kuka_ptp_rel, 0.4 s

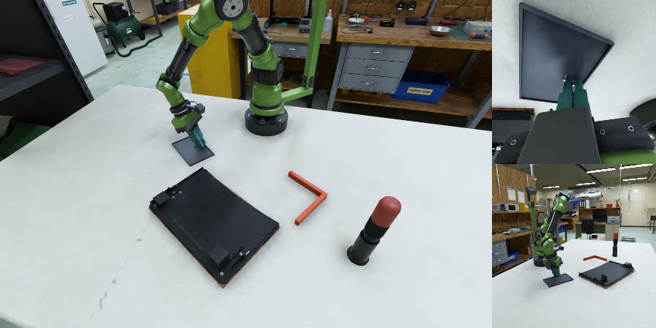R joints 54 37 -51 125 28 70 -19, 9 -282 21, 26 22 -94, -65 76 0, 6. Camera 678 -441 542, -65 33 -69, 47 88 -2

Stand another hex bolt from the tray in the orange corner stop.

PTP_REL {A1 -0.84, A2 -1.51, A3 -1.10, A4 -0.29, A5 -2.11, A6 1.22, A7 1.07}
